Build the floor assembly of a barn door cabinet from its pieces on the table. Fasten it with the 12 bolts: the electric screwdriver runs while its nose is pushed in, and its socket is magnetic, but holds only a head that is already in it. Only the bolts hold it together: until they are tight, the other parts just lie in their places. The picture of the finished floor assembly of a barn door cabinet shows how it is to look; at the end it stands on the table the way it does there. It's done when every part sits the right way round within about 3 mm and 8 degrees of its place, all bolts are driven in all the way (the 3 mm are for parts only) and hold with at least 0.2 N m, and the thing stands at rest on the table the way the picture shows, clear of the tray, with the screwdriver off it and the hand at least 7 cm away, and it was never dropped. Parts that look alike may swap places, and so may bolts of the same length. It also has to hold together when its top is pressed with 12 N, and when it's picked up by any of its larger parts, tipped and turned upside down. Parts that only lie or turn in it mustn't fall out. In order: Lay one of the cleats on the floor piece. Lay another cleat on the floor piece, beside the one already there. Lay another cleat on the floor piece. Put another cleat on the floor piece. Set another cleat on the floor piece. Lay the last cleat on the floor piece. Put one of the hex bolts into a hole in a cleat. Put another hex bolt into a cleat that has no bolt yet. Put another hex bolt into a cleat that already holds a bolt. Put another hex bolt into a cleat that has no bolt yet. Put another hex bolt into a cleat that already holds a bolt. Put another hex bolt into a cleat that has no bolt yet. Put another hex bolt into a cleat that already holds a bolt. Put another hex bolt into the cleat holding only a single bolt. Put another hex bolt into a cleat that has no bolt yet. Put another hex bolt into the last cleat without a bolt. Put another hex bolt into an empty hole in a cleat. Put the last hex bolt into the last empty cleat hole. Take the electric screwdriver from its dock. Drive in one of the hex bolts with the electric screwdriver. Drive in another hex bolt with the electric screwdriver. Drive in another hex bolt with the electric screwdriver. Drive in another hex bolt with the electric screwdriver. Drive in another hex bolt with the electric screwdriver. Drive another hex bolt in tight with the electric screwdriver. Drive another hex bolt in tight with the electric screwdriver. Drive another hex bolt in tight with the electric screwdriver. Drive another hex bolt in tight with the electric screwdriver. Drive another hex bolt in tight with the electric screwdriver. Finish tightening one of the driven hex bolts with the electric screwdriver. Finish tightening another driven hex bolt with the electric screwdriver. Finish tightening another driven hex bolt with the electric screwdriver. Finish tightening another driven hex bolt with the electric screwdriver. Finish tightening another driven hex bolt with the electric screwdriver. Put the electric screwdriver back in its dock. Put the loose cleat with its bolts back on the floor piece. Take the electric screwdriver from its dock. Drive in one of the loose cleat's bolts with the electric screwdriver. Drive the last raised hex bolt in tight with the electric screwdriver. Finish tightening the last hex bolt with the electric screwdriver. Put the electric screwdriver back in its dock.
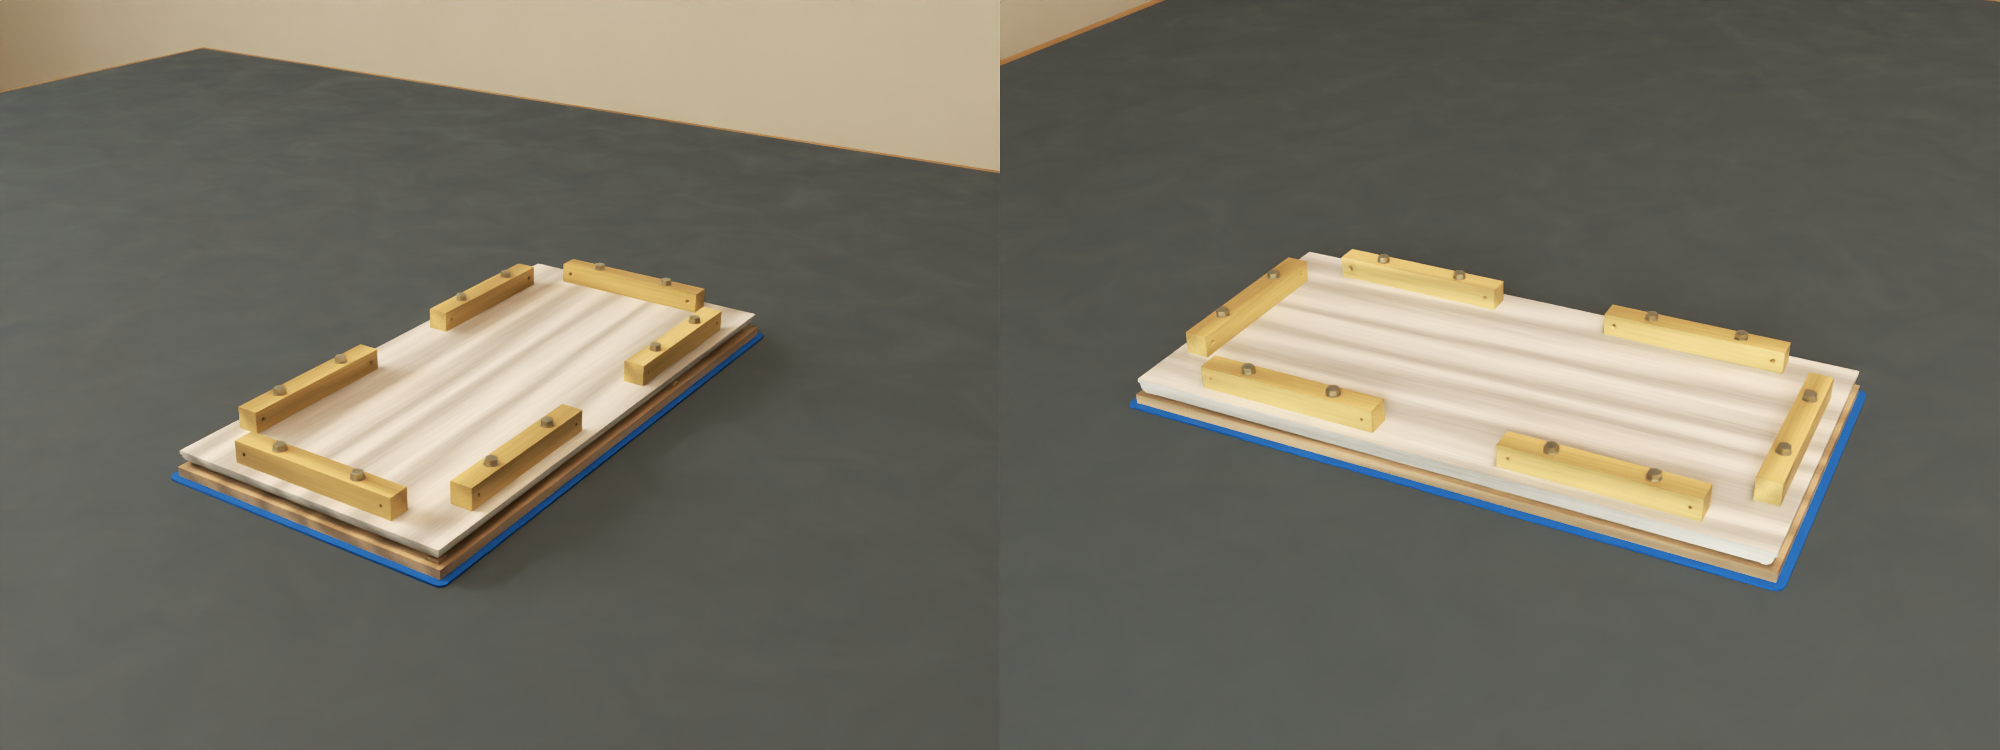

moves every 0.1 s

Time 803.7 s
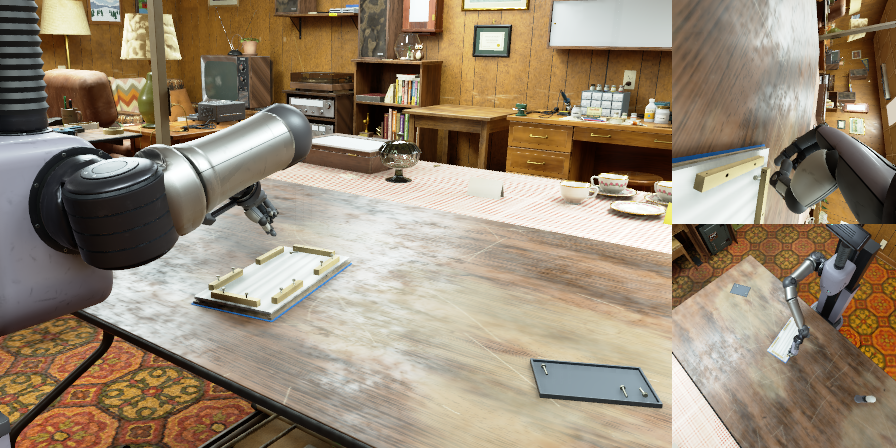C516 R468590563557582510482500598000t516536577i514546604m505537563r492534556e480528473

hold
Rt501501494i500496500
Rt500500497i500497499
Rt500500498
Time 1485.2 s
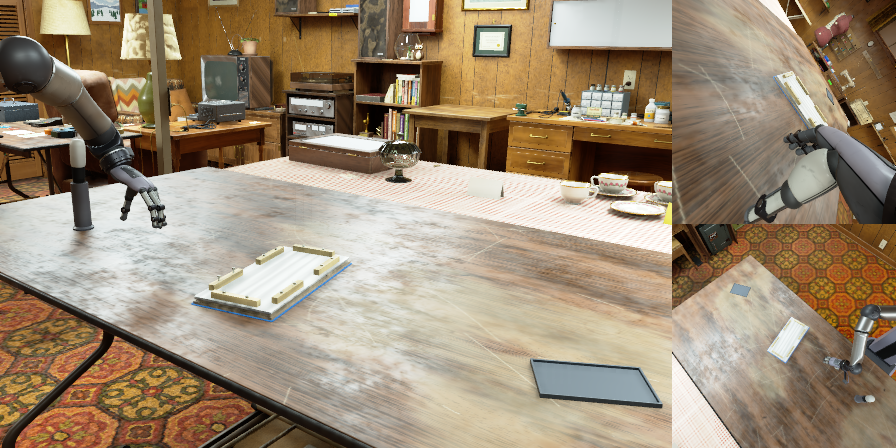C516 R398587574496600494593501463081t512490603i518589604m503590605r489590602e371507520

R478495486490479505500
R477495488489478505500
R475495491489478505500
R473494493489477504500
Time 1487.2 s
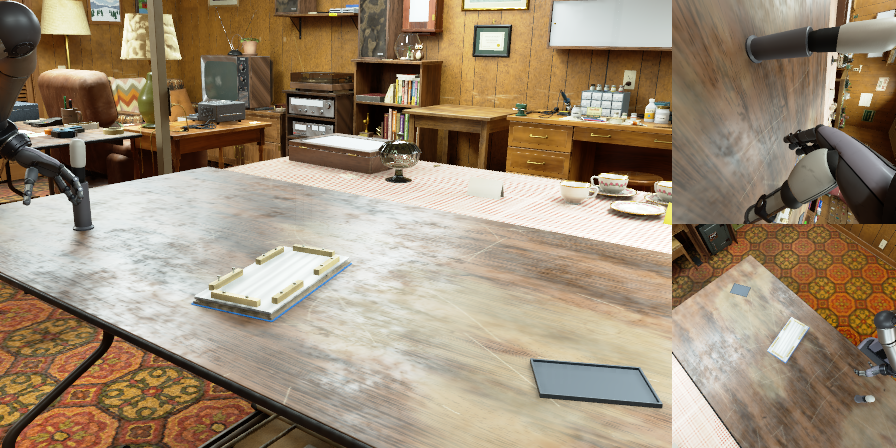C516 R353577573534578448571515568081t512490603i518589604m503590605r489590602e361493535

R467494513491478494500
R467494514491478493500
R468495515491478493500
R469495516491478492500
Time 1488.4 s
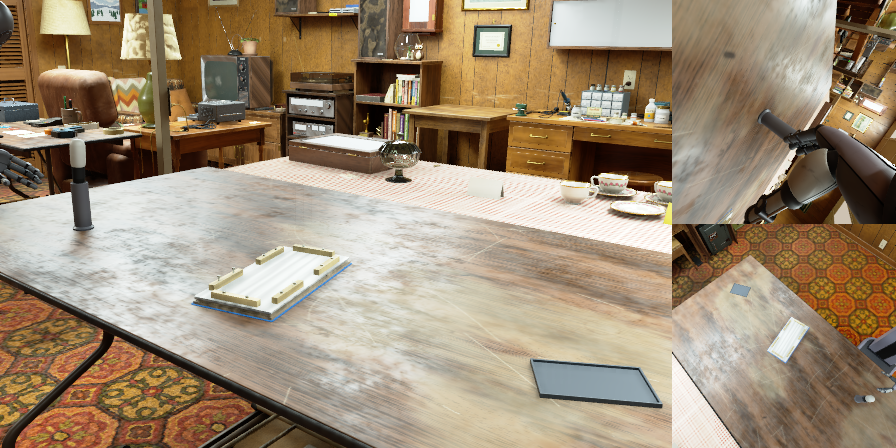C516 R329572591584549477512525596081t512490603i518589604m503590605r489590602e339489558

R486496519497478489500
R489496519497478489500
R492497519498477488500
R495497520499477488500
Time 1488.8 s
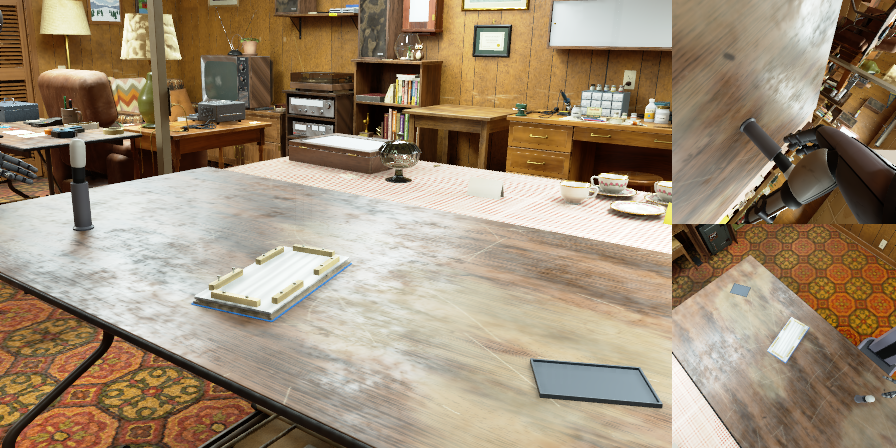C516 R326570598593537497492527596081t512490603i518589604m503590605r489590602e333488561

R498498520499477488500
R501498520500478488500e492496501
R503499520501478489500
R506500519501479489500
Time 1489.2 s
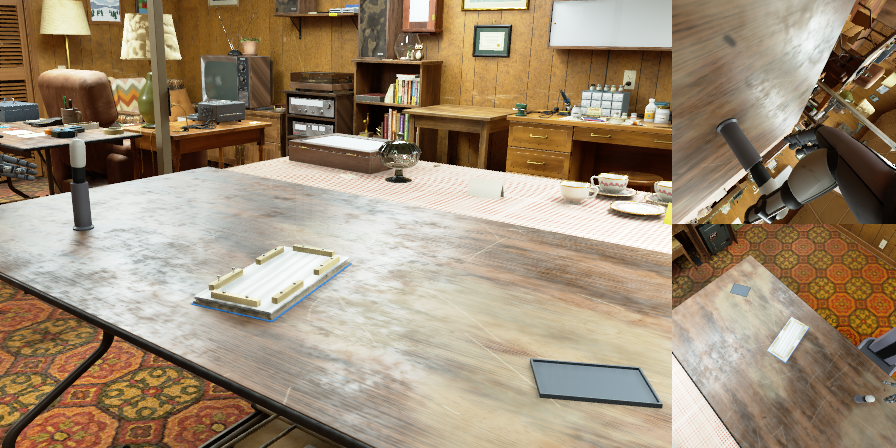C516 R327570605595525520473530592081t512490603i518589604m503590605r489590602e329486562

R507500517502481490500
R506500513501485492500
R504500509501490495500
hold
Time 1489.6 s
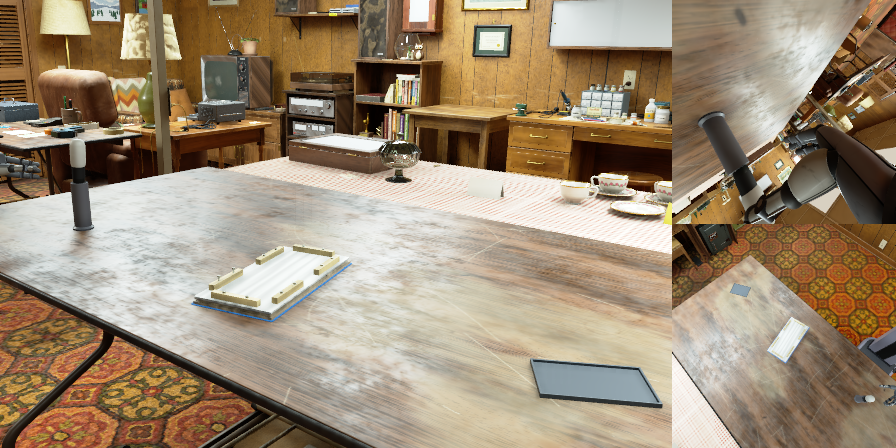C516 R329569610592517535461531587081t512490603i518589604m503590605r489590602e328486562

hold
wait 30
R500499500
R503500501
R508500503
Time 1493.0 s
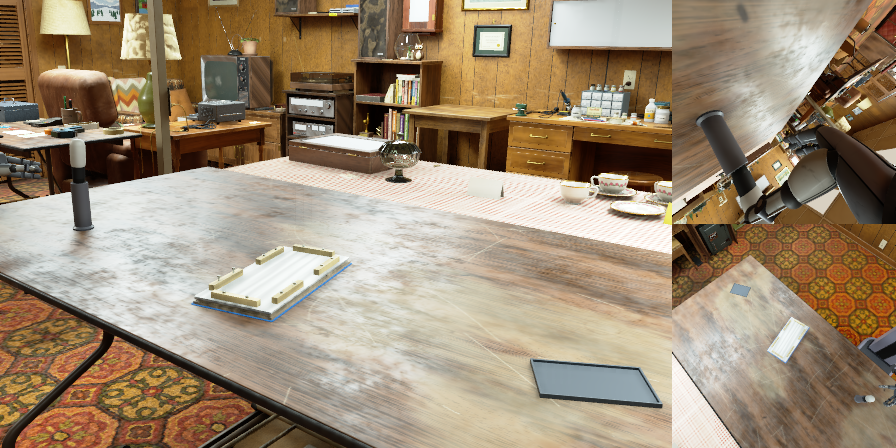C516 R329569610592517536461531586081t512490603i518589604m503590605r489590602e328485562

R516500507
R525500511
R532499514
R535499515e517499491
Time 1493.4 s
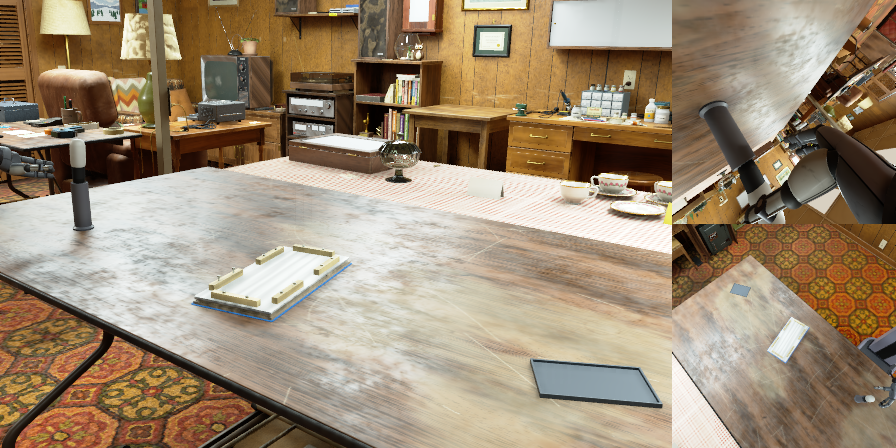C516 R337570613592517536461531587081t512490603i518589604m503590605r489590602e330485561

R537499515
R537499515
R537499515
R536498515
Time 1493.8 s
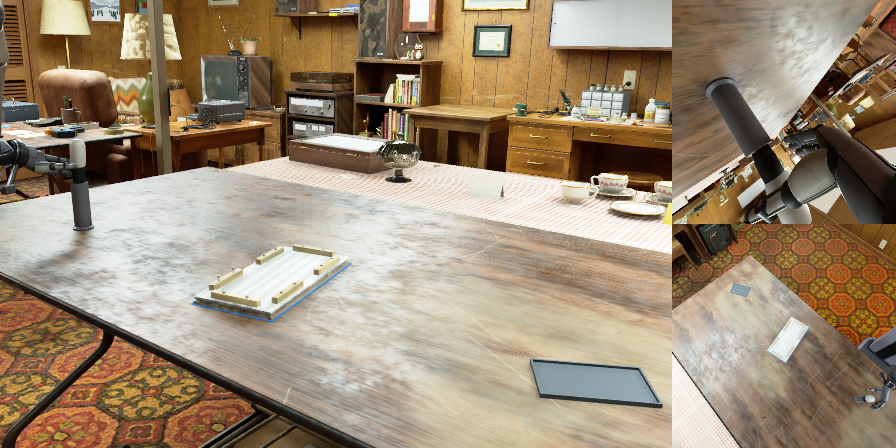C516 R349569618592517536461531587081t512490603i518589604m503590605r489590602e335485558

R534499514
R531499512
R525500510e512504495
R520500508
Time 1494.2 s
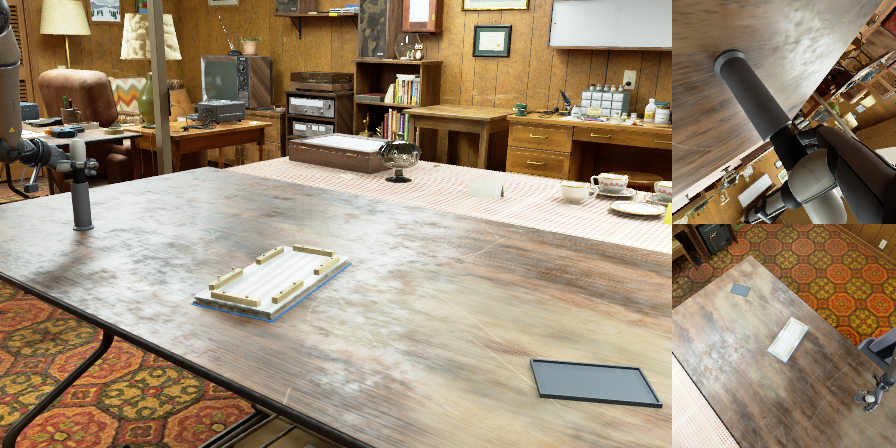C516 R358569622592517536461531587081t512490603i518589604m503590605r489590602e339485556

R514499506
R509499504
hold
R502499501
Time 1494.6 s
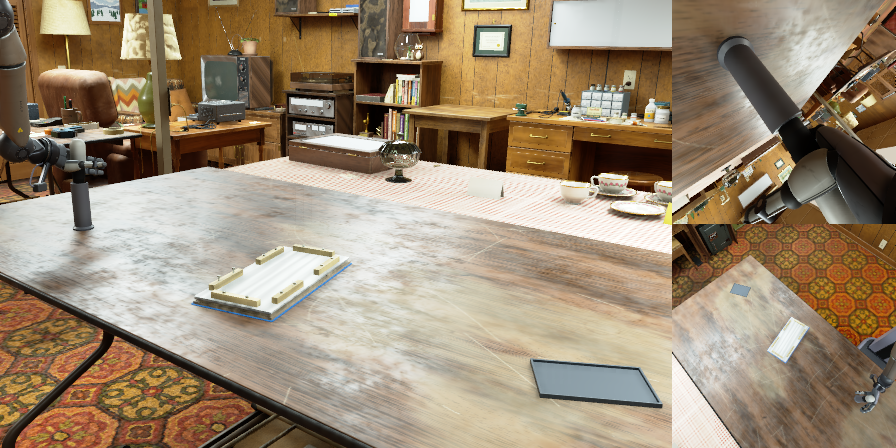C516 R362569623592517536461531586081t512490603i518589604m503590605r489590602e341486555

hold
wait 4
Rt501502501i500495502m500499500
Rt506514503i500471500m500486499r500492501
Rt511535501i499447481m501455486r501463496
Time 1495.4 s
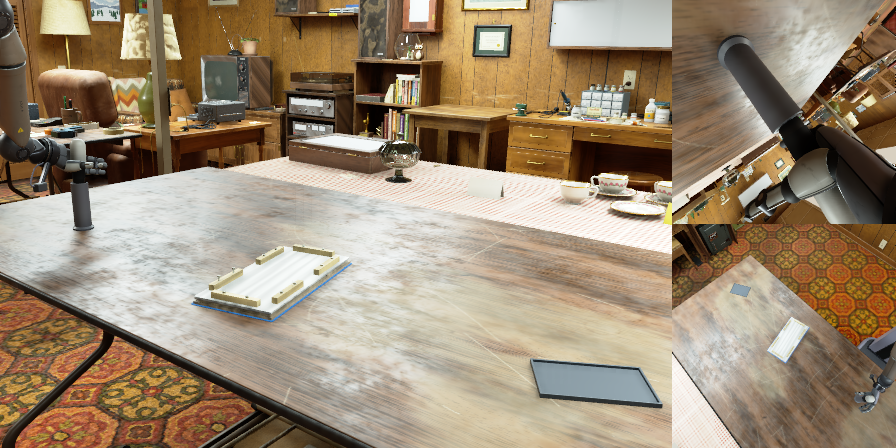C516 R362569623592517536461531587066t516497605i518569607m504580605r489584603e341486555

Rt512554489i499452455m501447462r502445474
Rt511550481i499478454m501463452r502453453
Rt505527485i500499471m500488464r502478456
Rt502512489i500505488m500499486
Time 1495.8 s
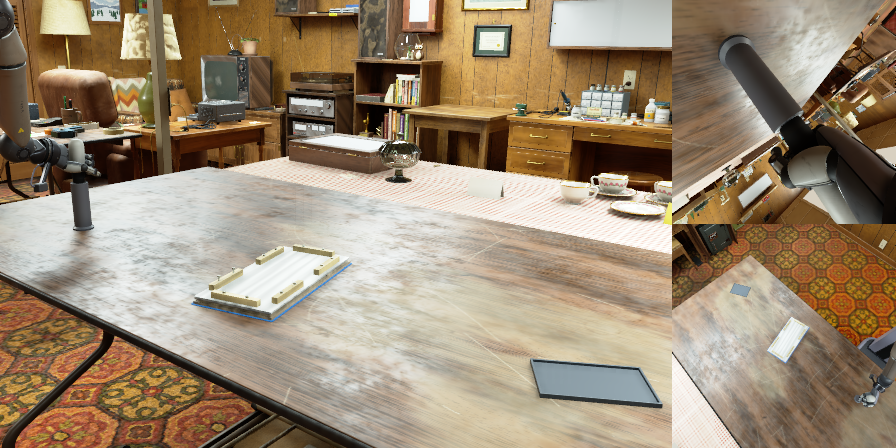C516 R362569623592517536461531586000t528548592i517532564m504533566r492530564e341486555

Rt501507493i500503490m500500489r500501488
Rt501510490i500503489m500500488r500501487
R498498500t500508493i501504489m500501487r500502485
R498496500i501505488m501501486r500503484
